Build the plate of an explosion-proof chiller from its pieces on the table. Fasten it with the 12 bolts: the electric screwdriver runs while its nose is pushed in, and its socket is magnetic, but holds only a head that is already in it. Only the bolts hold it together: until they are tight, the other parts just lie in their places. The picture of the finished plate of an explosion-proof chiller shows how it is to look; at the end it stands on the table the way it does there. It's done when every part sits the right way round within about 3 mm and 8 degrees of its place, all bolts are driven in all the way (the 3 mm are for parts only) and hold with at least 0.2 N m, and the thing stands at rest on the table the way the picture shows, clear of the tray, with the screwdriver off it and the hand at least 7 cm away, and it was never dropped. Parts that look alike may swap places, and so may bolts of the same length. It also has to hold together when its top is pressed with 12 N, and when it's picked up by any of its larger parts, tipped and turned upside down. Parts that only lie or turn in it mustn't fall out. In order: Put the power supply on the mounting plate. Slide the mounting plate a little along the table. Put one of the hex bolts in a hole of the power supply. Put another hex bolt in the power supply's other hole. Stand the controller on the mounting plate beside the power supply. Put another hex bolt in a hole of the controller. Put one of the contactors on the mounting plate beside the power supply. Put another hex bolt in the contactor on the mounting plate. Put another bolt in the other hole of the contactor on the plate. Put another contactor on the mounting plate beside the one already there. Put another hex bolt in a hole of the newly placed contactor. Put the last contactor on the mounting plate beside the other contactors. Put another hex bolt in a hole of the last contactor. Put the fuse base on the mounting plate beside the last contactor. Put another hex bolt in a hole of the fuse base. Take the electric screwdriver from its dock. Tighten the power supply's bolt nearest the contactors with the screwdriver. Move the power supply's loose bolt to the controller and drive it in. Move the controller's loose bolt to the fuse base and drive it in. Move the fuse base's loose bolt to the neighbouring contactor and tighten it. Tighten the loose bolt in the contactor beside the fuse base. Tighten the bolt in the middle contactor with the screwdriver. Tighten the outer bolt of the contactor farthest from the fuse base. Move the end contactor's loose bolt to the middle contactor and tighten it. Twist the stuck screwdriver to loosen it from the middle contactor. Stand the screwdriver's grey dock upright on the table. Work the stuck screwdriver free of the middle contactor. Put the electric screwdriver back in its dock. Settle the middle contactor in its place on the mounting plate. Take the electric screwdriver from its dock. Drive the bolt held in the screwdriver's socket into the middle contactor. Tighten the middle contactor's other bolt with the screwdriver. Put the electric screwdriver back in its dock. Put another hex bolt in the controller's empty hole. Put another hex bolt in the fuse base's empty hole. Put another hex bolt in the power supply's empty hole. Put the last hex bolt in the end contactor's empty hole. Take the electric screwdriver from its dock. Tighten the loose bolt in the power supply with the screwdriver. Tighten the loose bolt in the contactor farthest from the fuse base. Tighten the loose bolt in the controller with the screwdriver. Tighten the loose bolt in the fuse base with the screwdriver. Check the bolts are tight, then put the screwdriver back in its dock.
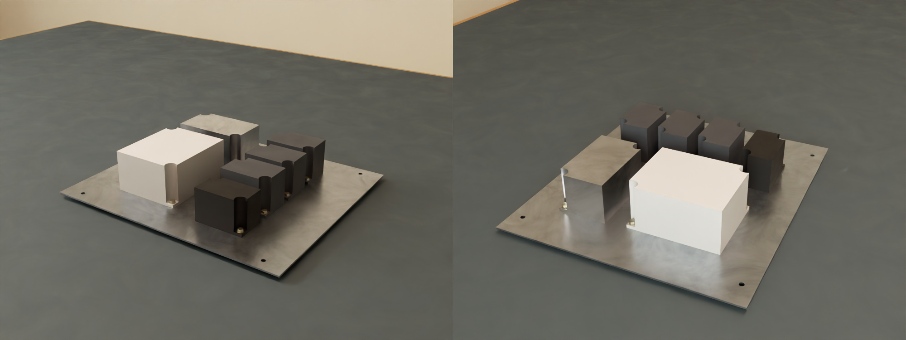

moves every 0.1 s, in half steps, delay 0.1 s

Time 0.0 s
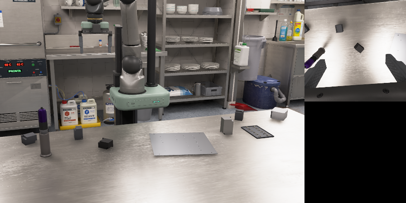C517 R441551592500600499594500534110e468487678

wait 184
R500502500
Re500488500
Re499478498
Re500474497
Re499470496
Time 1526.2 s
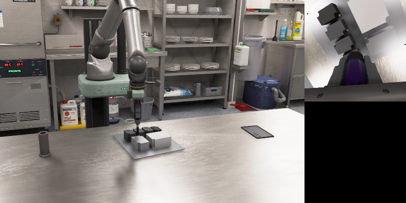C517 R485618575499600508509508401031e468490626

hold
hold
hold
hold
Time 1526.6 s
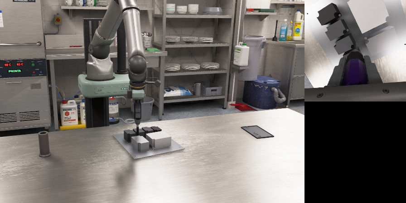C517 R485618575499600508509508401031e468490626

hold
hold
hold
hold
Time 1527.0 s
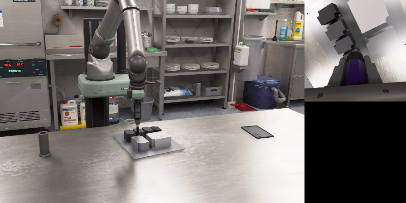C517 R484618575499600509509509401030e468490626

hold
hold
hold
hold
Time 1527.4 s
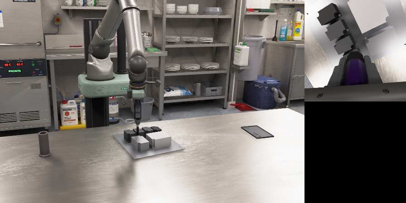C517 R485618575499600508509509401031e468490626

R500504503
R500508500507500499500
R500510500509500498500
R500510500509500498500
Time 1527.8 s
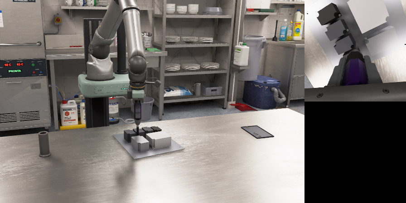C517 R485619575499600509509509401031e468490625

R500512500509500498500
R499512498509502498500
R502512499510502499500
R502514499
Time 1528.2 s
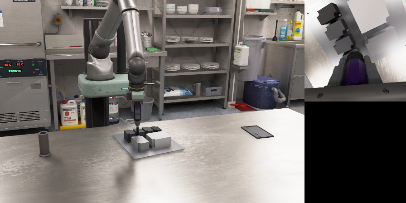C517 R484620574500599512509512401031e468492623

R500518500508500501500
R500522500
R499524498510500499500
R500528497
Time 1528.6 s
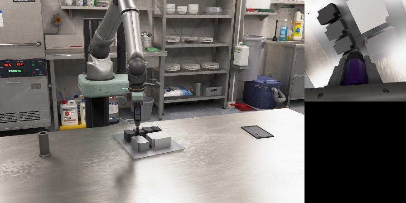C517 R484620574500599513509513401031e468492622

R500528497510500499500
R500528497510500499500
R499528498510500499500
R499528498510500499500
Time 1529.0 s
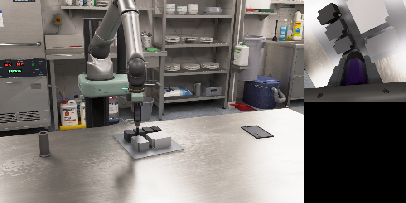C517 R484620573500599516509516402031e468493621

R499528496
R499528496512500498500
R498528494513500500500
R498528494
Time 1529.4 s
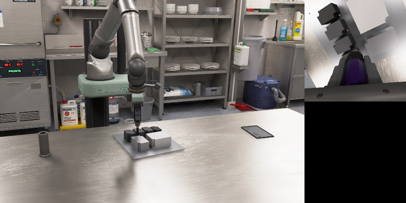C517 R484620573499598517510517402031e468494620

R498530494513502500500
R498530494514502498500
R496530493
R498530491514500498500
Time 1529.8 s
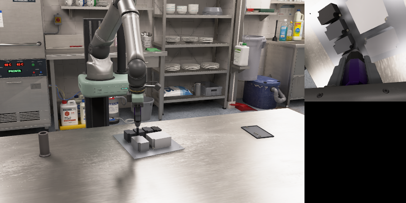C517 R484620572499598519510519402031e468495619

hold
hold
hold
hold
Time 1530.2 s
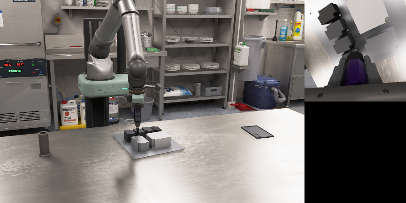C517 R485620572499598520510520403031e468496618

hold
hold
hold
hold
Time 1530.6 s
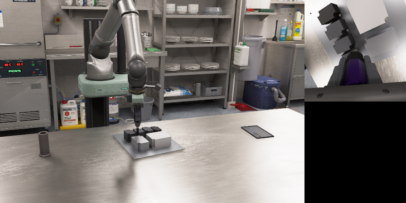C517 R485620572499598520510520403031e468496618

hold
hold
hold
hold
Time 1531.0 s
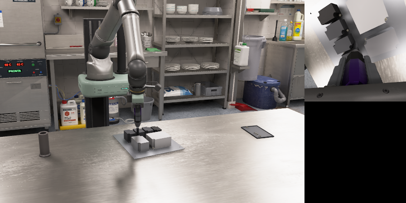C517 R485620572499598520510520403031e468496618

hold
hold
hold
hold
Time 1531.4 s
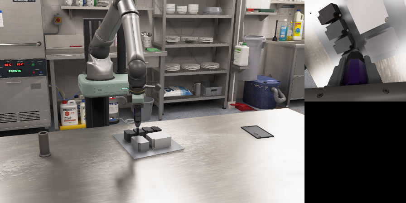C517 R485620572499598521510520403031e468496618

hold
hold
hold
hold
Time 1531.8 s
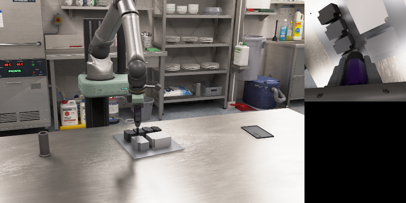C517 R485620572499598520510520403031e468496618

hold
hold
hold
hold
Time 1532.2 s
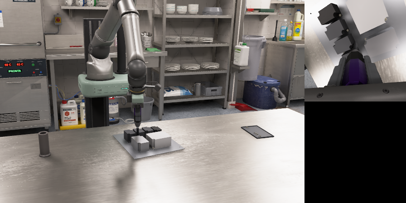C517 R485620572499598520510520403031e468496618

hold
hold
hold
hold
